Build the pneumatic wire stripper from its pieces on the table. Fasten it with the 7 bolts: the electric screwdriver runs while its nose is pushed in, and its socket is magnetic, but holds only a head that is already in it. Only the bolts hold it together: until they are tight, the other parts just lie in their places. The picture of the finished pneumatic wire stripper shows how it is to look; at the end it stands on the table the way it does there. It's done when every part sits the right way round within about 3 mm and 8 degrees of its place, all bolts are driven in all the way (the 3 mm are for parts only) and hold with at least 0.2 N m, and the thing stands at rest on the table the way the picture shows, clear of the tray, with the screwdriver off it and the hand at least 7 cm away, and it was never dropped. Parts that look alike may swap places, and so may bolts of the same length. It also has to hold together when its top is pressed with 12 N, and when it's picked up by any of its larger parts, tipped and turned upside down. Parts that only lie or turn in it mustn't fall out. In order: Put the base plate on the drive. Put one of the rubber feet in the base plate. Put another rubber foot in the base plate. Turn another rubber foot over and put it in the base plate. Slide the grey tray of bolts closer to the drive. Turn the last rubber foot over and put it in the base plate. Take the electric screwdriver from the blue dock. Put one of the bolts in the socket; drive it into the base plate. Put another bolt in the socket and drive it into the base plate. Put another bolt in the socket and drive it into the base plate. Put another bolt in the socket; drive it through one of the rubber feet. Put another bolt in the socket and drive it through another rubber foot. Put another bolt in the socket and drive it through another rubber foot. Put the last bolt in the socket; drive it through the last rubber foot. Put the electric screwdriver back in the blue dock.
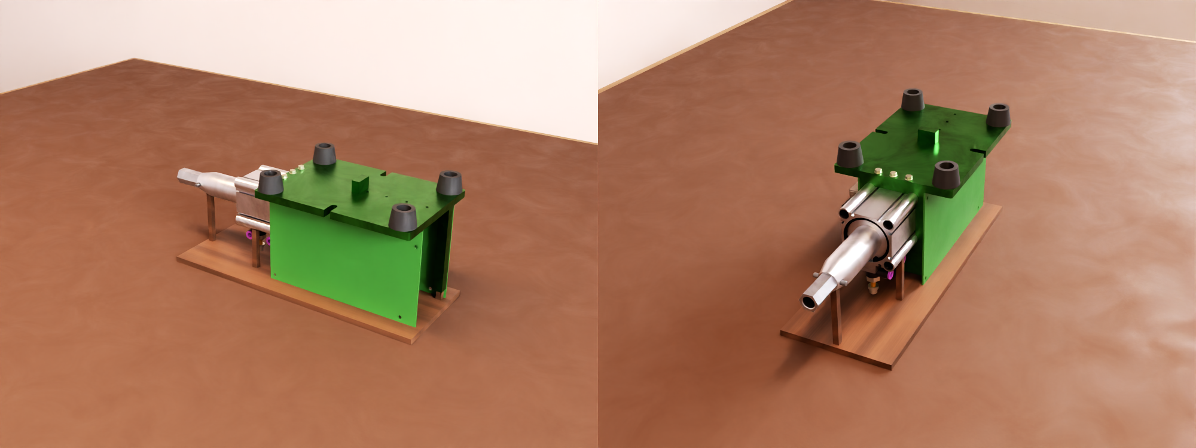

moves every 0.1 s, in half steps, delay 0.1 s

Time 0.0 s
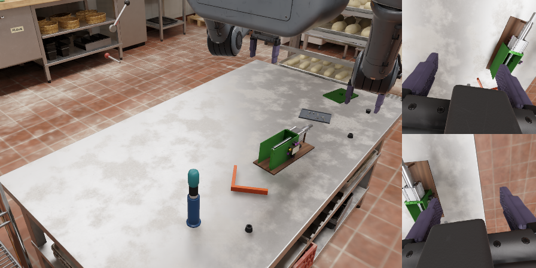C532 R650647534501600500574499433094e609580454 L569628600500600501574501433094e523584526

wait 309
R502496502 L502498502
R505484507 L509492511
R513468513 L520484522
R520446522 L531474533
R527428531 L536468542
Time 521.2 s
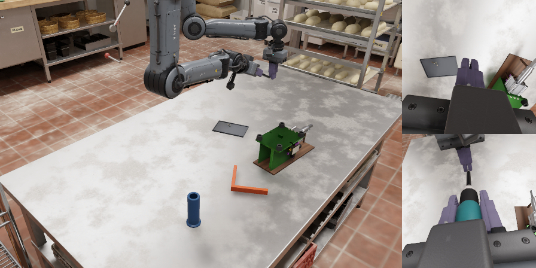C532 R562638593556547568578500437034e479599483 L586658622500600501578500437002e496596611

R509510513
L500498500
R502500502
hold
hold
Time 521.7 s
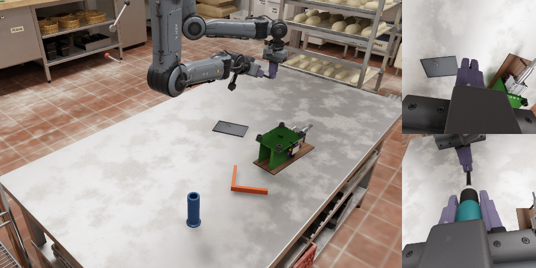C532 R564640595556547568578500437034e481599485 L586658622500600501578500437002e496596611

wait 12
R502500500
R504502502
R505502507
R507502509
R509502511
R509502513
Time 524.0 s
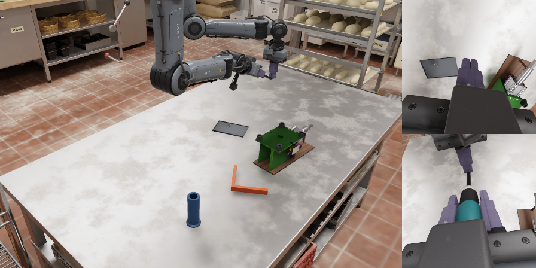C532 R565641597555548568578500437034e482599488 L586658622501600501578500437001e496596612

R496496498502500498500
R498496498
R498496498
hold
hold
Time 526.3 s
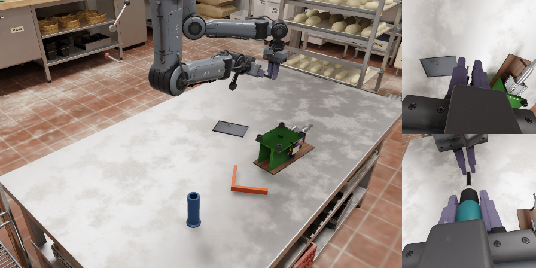C532 R565640596556547568578500437034e481599487 L586658622500600501578501438017e496596611

R493494489 L506500505
R486486480 L507504511500500500494
R485482468498504504500 L501508512502494502500
R498480460493506507500 L489514509504486502500
R535492459482512516500 L468526501508474505500
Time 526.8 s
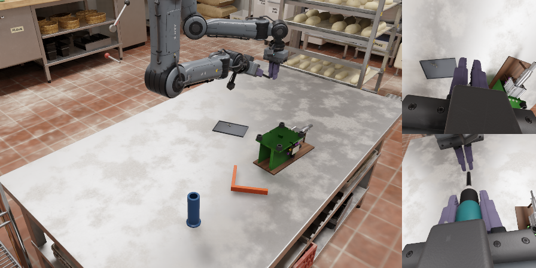C532 R562638592556548567577500436034e478599483 L586659624500600501579501439010e497596612

R571502459473520525500 L447540492510460505500
R583504459473524529500 L435548487513452505500
R578504450473524531500 L427550484515446506500
R572504443474524531500 L423554484518444504500
R569502439474526531500 L423554486518446502500
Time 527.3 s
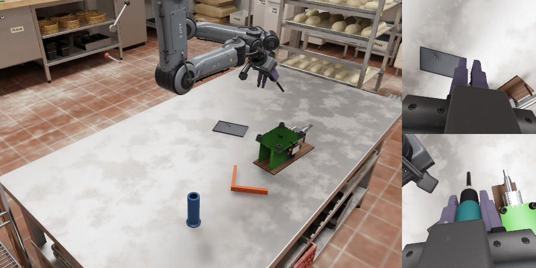C532 R578638579551574544564501423034e488599490 L572670622492599510596510474010e486598616

R565500437476526534500 L423554486518446502500
R559500434478524536500 L423552484520446500500
R552502431480524536500 L424552482522446498500
R546500430480524536500 L422554482522448498500
R537498434482524536500 L426554482521450496500
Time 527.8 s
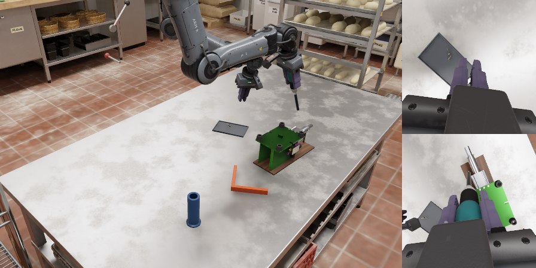C532 R595639562529594515544501410034e506594500 L550685618483596523595510528010e477598620

R533498437486522535500 L435554485521454496500
R526502448489518529500 L455554489514468498500
R520506460492514521500 L479550494508484499500e513500477
R512512479495508512500 L492538499
R505516494 L500526502
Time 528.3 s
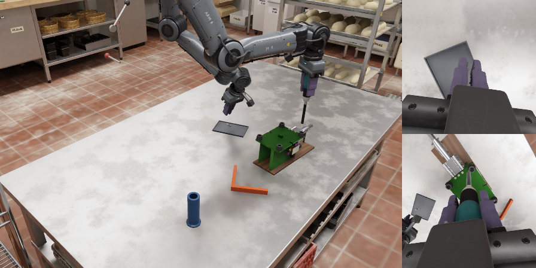C532 R603640546501600500526500404034e522587505 L535700615476592530580501561010e476598614

R500512500 L500514498
hold
hold
hold
hold
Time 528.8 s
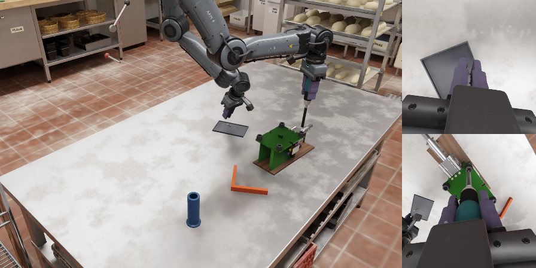C532 R603642545500600499525499403034e523586506 L535704615476592530580501561010e478598612

hold
hold
hold
hold
hold
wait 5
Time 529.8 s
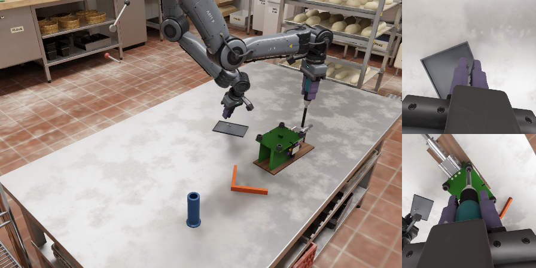C532 R603642545500600499525499403034e523586506 L535704615476592530580501560010e478598612

hold
hold
hold
hold
hold
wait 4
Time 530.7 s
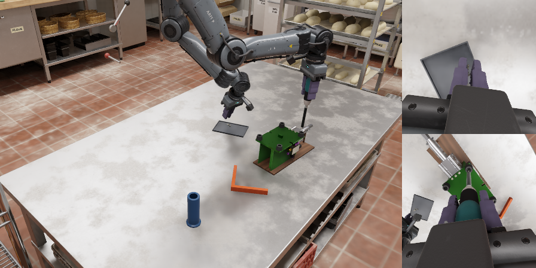C532 R603642545500600499525499403034e523586506 L535704615476592530580501560010e478598612

hold
hold
hold
hold
hold
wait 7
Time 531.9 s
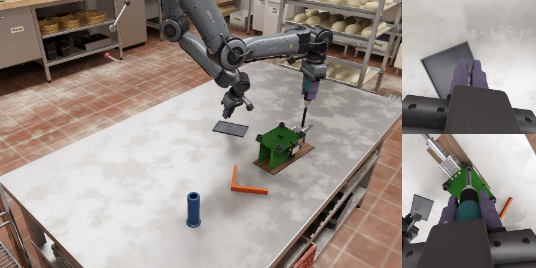C532 R603642545500600499525499403034e523586506 L535704615476592530580501560010e478598612

hold
hold
hold
hold
hold
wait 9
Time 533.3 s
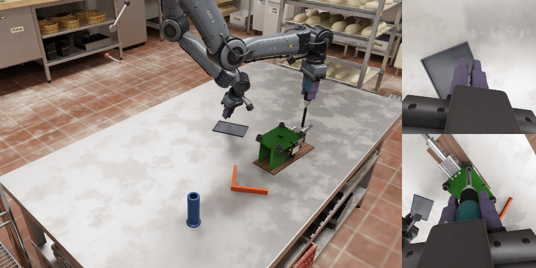C532 R603642545500600499525499403034e523586506 L535704615476592530580501560010e478598612

hold
hold
hold
hold
hold
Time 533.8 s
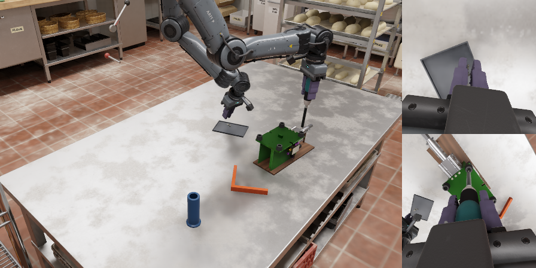C532 R603642545500600499525499403034e523586506 L535704615476592530580501560010e478598612

hold
hold
hold
hold
hold
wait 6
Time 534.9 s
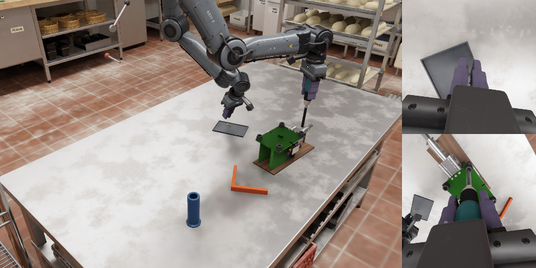C532 R603642545500600499525499403034e523586506 L535704615476592530580501560010e478598612

hold
hold
hold
hold
hold
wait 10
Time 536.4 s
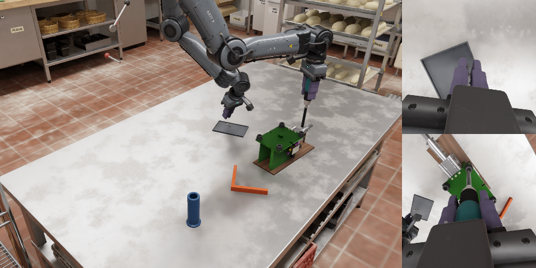C532 R603642545500600499525499403034e523586506 L535704615476592530580501560010e478598612

hold
hold
hold
hold
hold
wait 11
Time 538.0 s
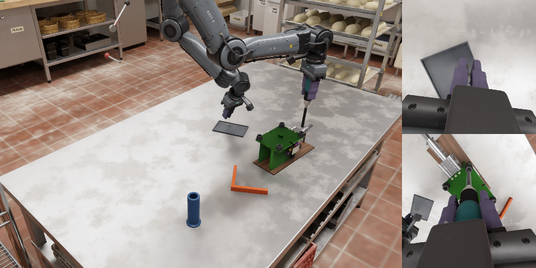C532 R603642545500600499525499403034e523586506 L535704615476592530580501560010e478598612

hold
hold
hold
hold
hold
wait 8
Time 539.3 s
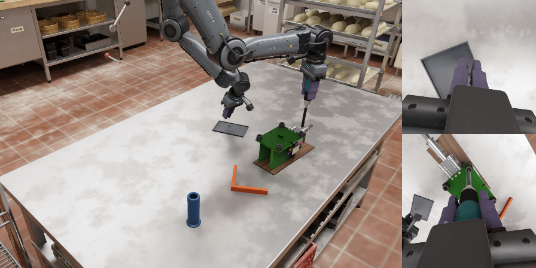C532 R603642545500600499525499403034e523586506 L535704615476592530580501560010e478598612

hold
hold
hold
hold
hold
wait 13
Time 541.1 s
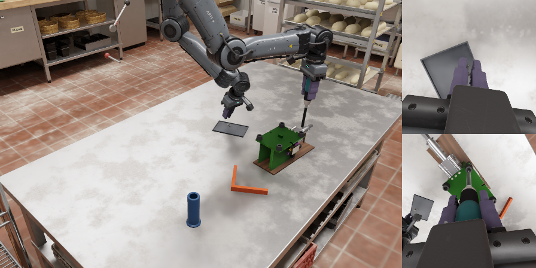C532 R603642545500600499525499403034e523586506 L535704615476592530580501560010e478598612

hold
hold
hold
hold
hold
hold
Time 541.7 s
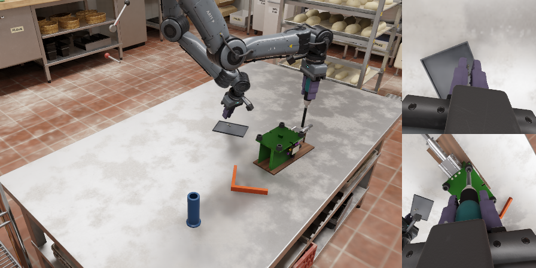C532 R603642545500600499525499403034e523586506 L535704615476592530580501560010e478598612

hold
hold
hold
hold
hold
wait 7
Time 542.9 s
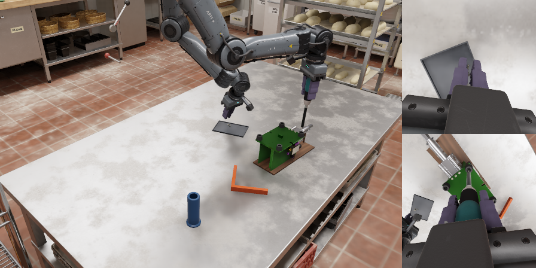C532 R603642545500600499525499403034e523586506 L535704615476592530580501560010e478598612

hold
hold
hold
hold
hold
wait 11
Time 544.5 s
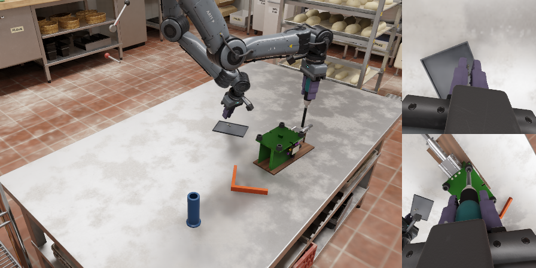C532 R603642545500600499525499403034e523586506 L535704615476592530580501560010e478598612

hold
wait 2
R500502500 L500504500
R502508498 L500516500
R502514498 L500526500
R502516498 L502528500
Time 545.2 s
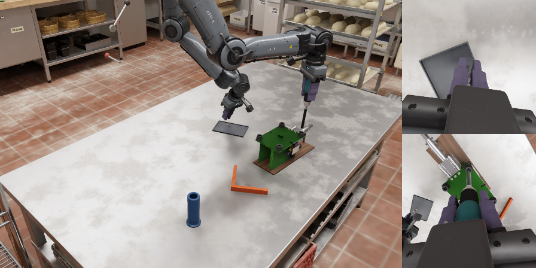C532 R604644545500600499525499403034e523586506 L535706615476592530580501561010e479598611

R500514498 L502524498500500498500
R500512498 L500518500
R500510500 L500512500
R500508502 L502508500
R500510500 L500506500
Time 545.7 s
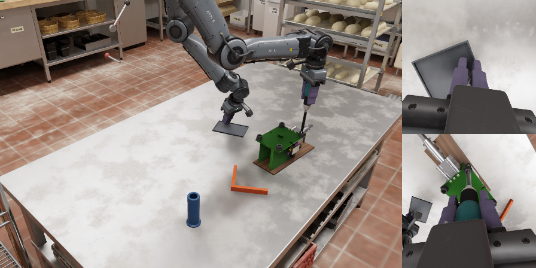C532 R604647545499600499525499403034e523586506 L535711615477592530580500561010e483598608

hold
R498506500
R496500500
hold
hold
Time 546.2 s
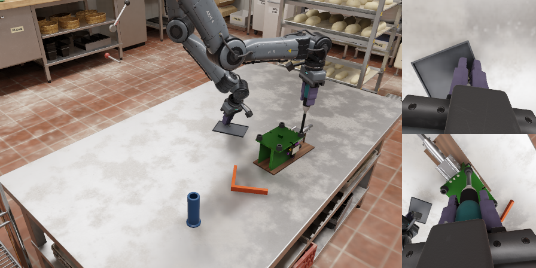C532 R603648545500600499525499403034e523586506 L535712615477592530580500561010e484598608

R500496500
hold
hold
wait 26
R502502500
R500506500
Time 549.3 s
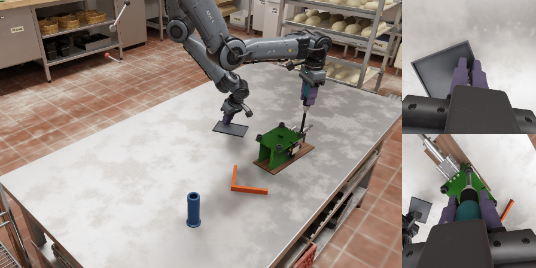C532 R603647545500600499525499403034e523586506 L535712615477592530580500561010e484598608

R500510500
R500512500
R500512498
R498510498
hold
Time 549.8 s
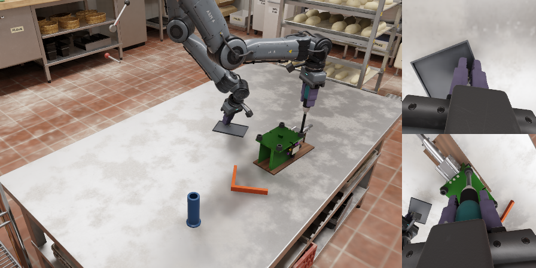C532 R604649545499600499525499403034e523586507 L535712615477592530580500561010e484598608

hold
R496508498
hold
hold
hold
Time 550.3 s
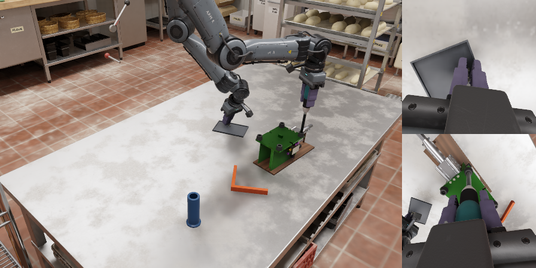C532 R603649545500600500525500403034e522586506 L535712615477592530580500561010e484598608

hold
hold
hold
R496508498
hold
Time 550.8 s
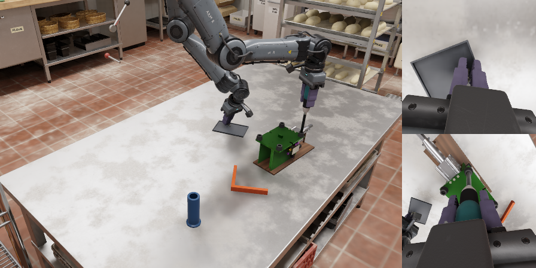C532 R604649545500600500525500403034e522586506 L535712615477592530580500561010e484598608

R496508498
R496510498
hold
R496508496
R496508496
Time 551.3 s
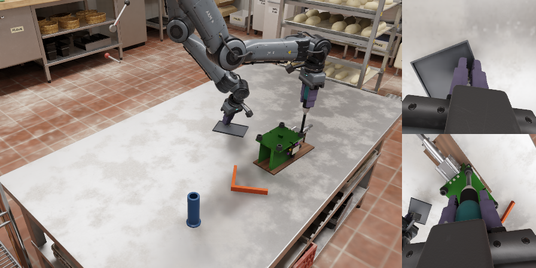C532 R603650545500600500525500403034e522586506 L535712615477592530580500561010e484598608

R496510496
hold
hold
R496510496
R496510498
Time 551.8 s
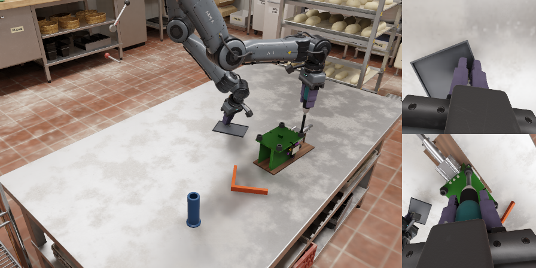C532 R603650545500600500525500403034e522587506 L535712615477592530580500561010e484598608

R494510499
hold
R496512500 L498502500
hold
R496510498
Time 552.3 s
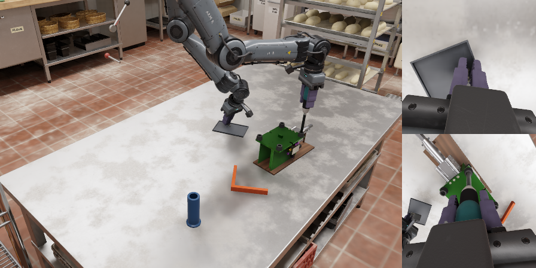C532 R603650545500600499525499403034e522586506 L535712615477592530580500561010e484598608

hold
hold
R496512498
hold
R494510497
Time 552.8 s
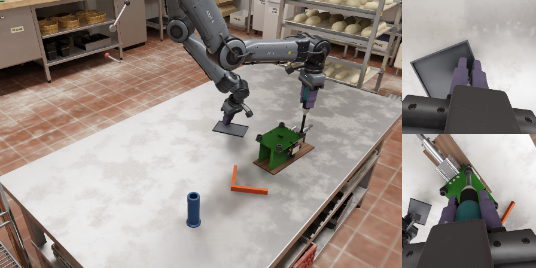C532 R603651545500600500525500403034e522586507 L535712615477592530580500561010e484598608

hold
hold
R496512498
hold
hold
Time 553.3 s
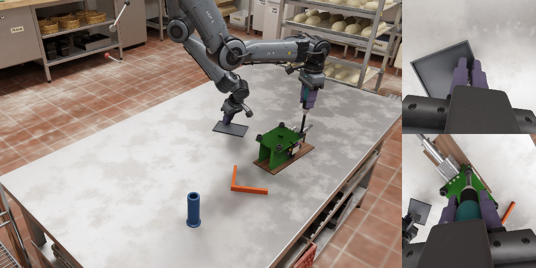C532 R603651545500600500525500403034e522586507 L535712615477592530580500561010e484598608

hold
hold
hold
hold
hold
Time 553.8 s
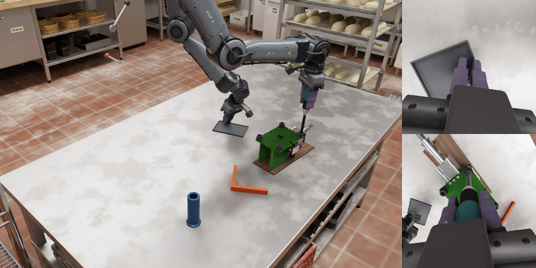C532 R603651545500600499525499403034e522586507 L535712615477592530580500561010e484598608

hold
hold
hold
hold
R496512498
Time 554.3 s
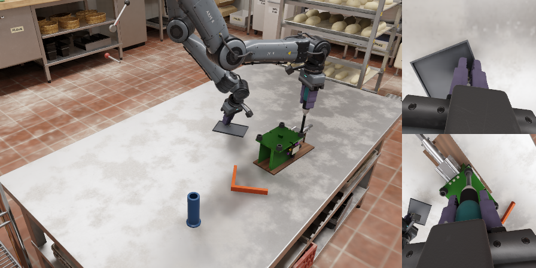C532 R603651545500600500525500403034e522586507 L535712615477592530580500561010e484598608

hold
hold
hold
hold
hold
hold
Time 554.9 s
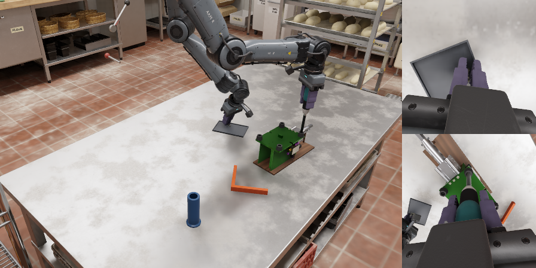C532 R603651545500600500525500403034e522586507 L535712615477592530580500561010e484598608

hold
hold
hold
hold
hold
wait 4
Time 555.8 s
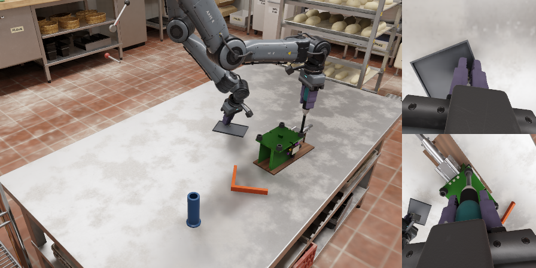C532 R603651545500600500525500403034e522586507 L535712615477592530580500561010e484598608

hold
hold
hold
L498500500500500500490
hold
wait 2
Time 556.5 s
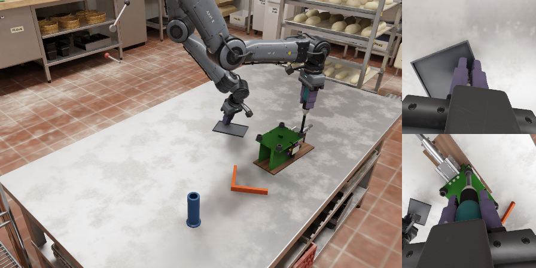C532 R603651545500600499525499403034e522586507 L535712615477592530580500561010e484598608

hold
hold
R496506498 L500494500
R498496500 L498480500
R498486500 L504462502498504502500
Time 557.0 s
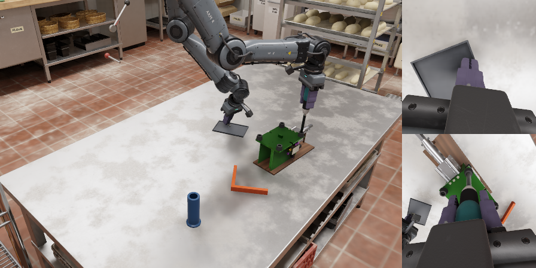C532 R603651545500600499525500403034e522586507 L536711615477592530580500561002e482598609

R500478500 L515444506494512503500
R499462506500498500500 L537434508488524503500
R497452514503496494500 L557436510481540504500
R487456527506490485500 L569438511479550504500
R477476546509482473500 L573436512477552504500
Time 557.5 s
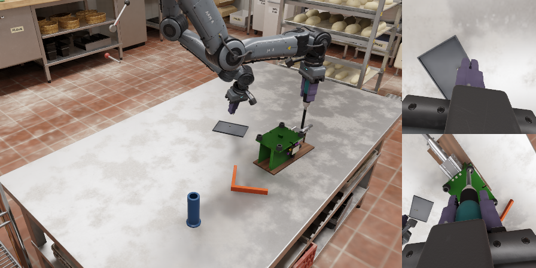C532 R603643547502600500527500404034e521587506 L543697616480595526589507544002e477598616

R465490563514478465500 L573434512478552502500
R455494568516476462500e428532462 L573436512480554500500
R451494567520476460500 L573436512482554500500
R447494565522474462500 L577436510482554498500
R441492564524474462500 L575438512482554496500
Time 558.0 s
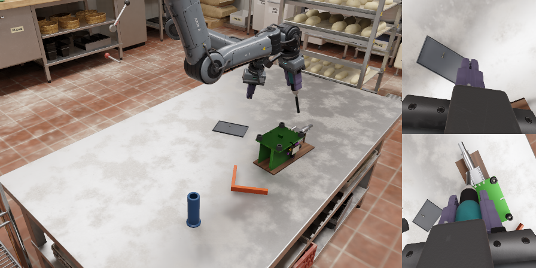C532 R593639563532593517546500411034e504595497 L563678619489598515599512492002e482598618

R433490563526474463500 L571440512485552494500
R425488558528474465500 L563444509487548495500
R422484552528474465500 L555452510488540495500
R419482546530474467500 L543464509492530495500
R416484537531476469500e452496441 L528476505496522498500
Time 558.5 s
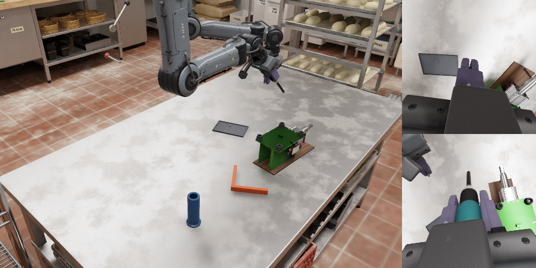C532 R574636579553570548567500425034e487598483 L582662622498600503585503447002e493597613

R428490535527480475500 L516484502498514498500
R466506537518486482500 L508492501
R498514536509492491500
R513514528504498496500
R512510515
